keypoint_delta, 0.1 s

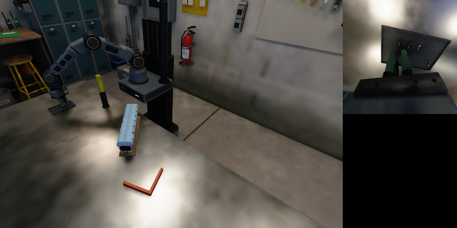R -718 684 985, 12 99 -4, -35 0 -93, 11. Base. Camera 1476, 1 62 79, 100 -2 0

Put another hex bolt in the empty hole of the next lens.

R503500499495500502495500502 B500500500
